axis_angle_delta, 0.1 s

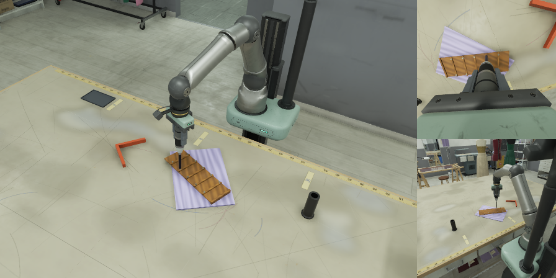R 592 -78 184, -1 0 -100, -38 -92 0, 36. Base. Camera 1444 443 1030, -69 -33 -65, -47 88 5

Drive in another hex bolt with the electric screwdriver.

position: -0.1 0.1 -0.1; gripper: 0.0
